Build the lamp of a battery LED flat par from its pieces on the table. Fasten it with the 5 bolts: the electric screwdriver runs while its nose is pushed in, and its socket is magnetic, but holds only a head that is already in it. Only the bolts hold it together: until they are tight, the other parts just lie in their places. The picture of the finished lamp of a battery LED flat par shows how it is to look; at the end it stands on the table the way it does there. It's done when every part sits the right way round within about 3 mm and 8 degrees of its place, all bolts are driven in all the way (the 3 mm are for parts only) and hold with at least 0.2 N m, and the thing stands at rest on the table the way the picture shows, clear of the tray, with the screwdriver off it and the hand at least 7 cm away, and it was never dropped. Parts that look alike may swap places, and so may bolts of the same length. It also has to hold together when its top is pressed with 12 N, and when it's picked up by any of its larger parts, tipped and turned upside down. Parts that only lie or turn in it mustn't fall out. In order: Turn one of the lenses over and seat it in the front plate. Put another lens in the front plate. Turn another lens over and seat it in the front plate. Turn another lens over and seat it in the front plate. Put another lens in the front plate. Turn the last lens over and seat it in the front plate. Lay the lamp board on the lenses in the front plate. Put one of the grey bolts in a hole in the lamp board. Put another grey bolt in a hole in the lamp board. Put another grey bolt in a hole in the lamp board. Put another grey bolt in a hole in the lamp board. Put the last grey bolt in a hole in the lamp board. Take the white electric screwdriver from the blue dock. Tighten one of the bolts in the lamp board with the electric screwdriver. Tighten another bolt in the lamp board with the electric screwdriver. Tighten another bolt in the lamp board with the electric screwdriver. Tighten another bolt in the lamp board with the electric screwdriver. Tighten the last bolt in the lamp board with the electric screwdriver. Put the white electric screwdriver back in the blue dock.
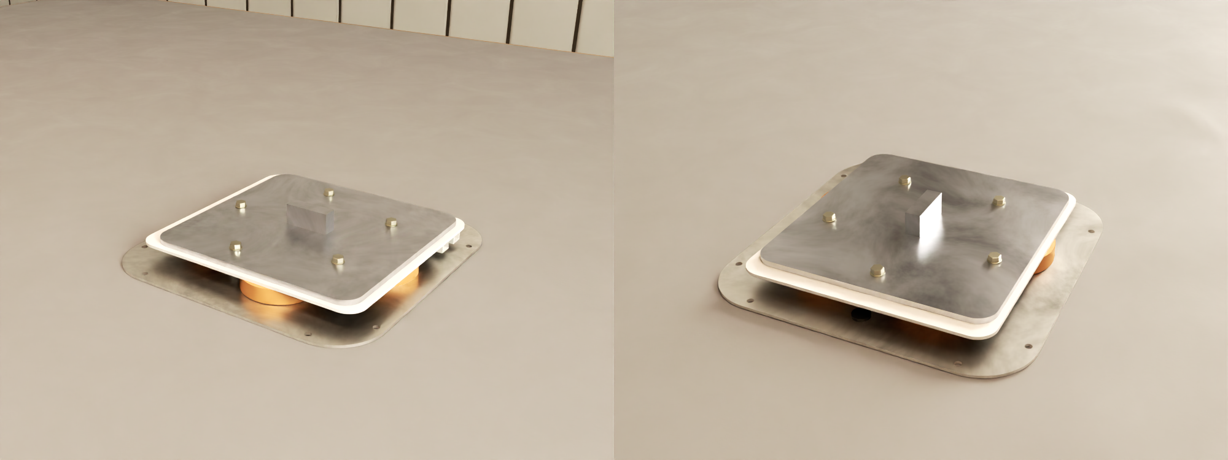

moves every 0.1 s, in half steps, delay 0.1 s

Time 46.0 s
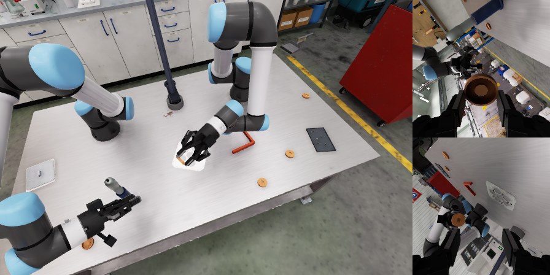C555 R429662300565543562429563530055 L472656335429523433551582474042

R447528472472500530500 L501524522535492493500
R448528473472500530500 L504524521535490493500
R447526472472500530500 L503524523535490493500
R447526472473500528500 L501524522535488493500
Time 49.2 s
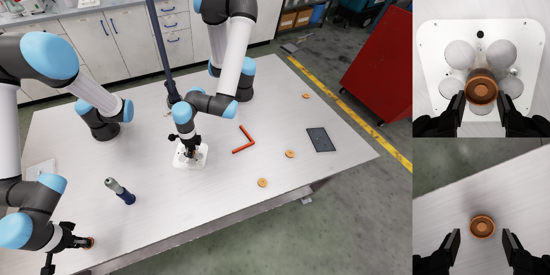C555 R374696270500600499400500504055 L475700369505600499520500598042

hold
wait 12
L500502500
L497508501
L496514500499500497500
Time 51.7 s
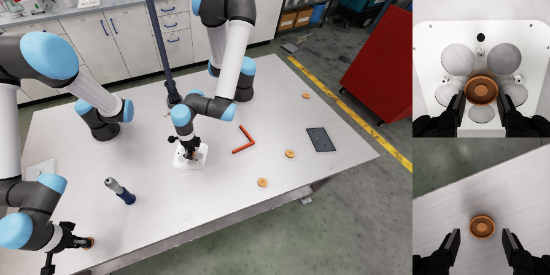C555 R375696270500600499400500504055 L474704369505600499519500598042

L497504501501500505500
L497504501500500507500
L499504502500500507514
L500502500501500505513
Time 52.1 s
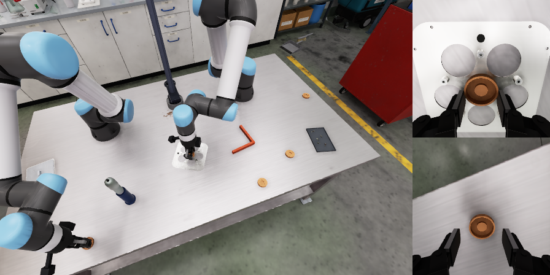C555 R375696270500600499400500504055 L473704369501600499519500598042

hold
L500500500500500500500
hold
hold
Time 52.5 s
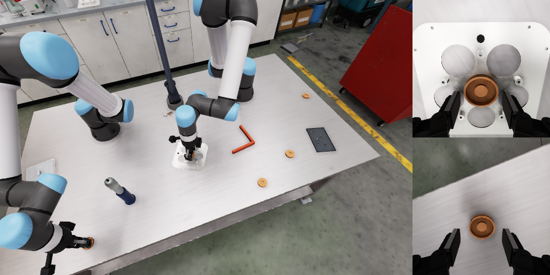C555 R374696270500600499400500504055 L473704369499600500519500598055

hold
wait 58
R500506500
R498516499
R498526499
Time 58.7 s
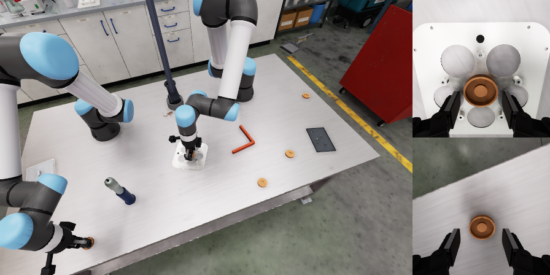C555 R375697270500600499400500504055 L473704369499600500519500598055

R498530499
R500530500
R500524500
R500516500
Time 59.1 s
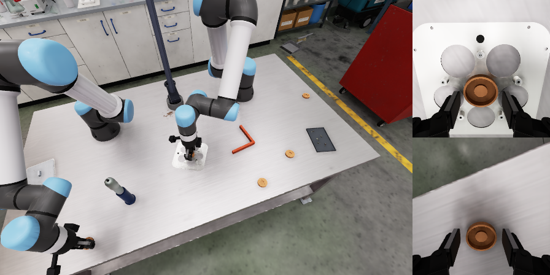C555 R374703270500600499400500504055 L473704369499600500519500598055

R500510500
R500504500500500500475
hold
hold
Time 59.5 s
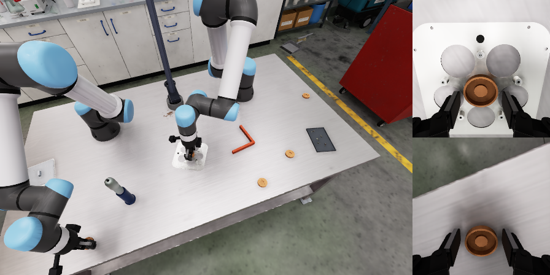C555 R374705270500600499400500504045 L473704369499600500519500598055

hold
hold
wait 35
R500492500 L500492500
R503474499 L503476499
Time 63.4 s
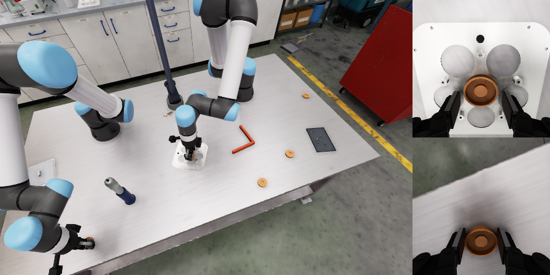C555 R374704270500600499400500504042 L473704369499600500519500598055

R513460501 L513462498
R533454504500502500500 L532458498500502500500
R557462506499506502500 L557466499500504500500
R584478509501510503500 L580480499501508498500
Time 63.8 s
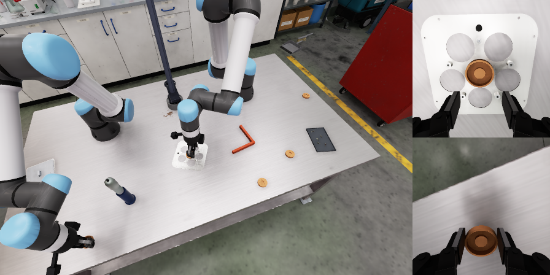C555 R379696270500600499400500506042 L478696369499600499520501598055

R600494512502516501500 L594492499501514498500
R607500513500520500500 L601494496500518500500
R607498513498522499500 L603494497501518498500
R607498513498524499500 L602494498501518498500
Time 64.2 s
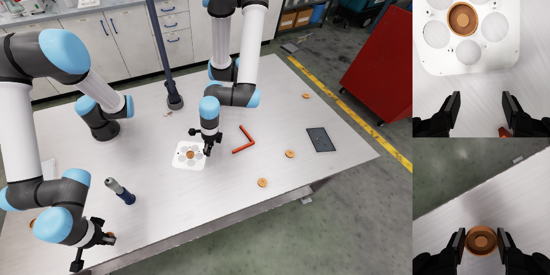C555 R401694273498600499402498518042 L499694369499600499531501595055

R608498514500524500500 L602494498501520498500
R608498519500524500500 L603494497501520498500
R605498524498526499500 L605494496501520498500
R600500532498526499500 L604494495501520498500
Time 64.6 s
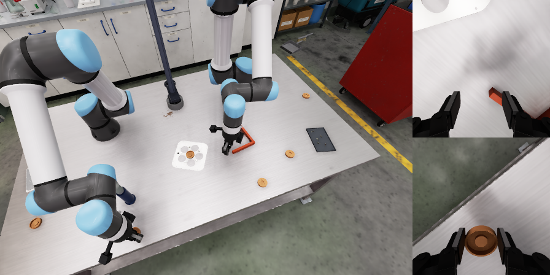C555 R425694277497600499407498537042 L522693368499600500544501590055

R594500545498524499500 L603492497501520498500
R589498558498524499500 L603494497499518497500
R578498568500526500500 L603494497499518497500
R566498580500526500500 L603494497501520498500
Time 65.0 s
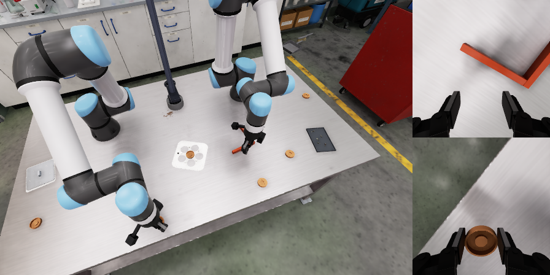C555 R445693288497600498416499554042 L544691368499600499557501582055

R553498590500524500500 L601494496501520498500
R541498598498524499500 L603494497501520498500
R528500601500524500500 L603494497501518498500
R517500606500524500500 L605494496499518497500
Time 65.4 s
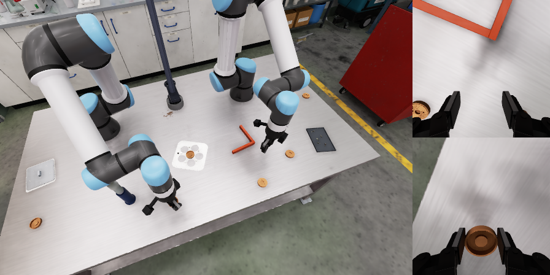C555 R456693309497600497428500569042 L567690368499600500569501572055

R509500608500526500500 L604494495499518497500
R503500607499526502500 L597496498501514498500
R501498606499524502500 L584504497501510498500
R501498606500522500500 L562518498
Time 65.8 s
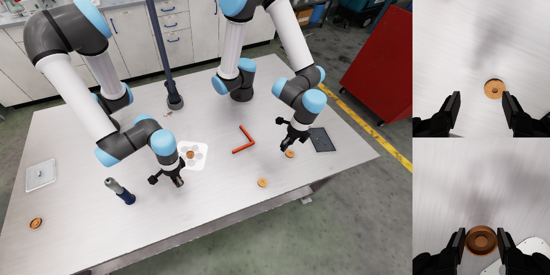C555 R458693332496600496443501582042 L589689367499600500577501564055

R503498607502522501500 L540530499
R502498604502518501500 L517532499
R502506590500512500500 L505526499
R502522569500506500500
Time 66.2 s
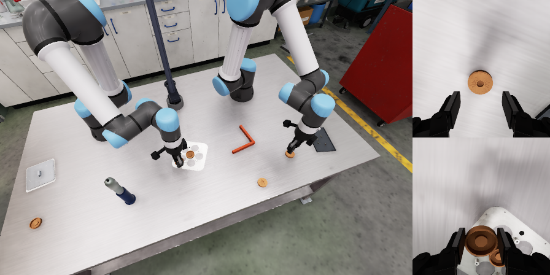C555 R458693355496600496455501590042 L596695367499600500578501563055

R501532545502504501500
R499534521
R499526506
R500512500
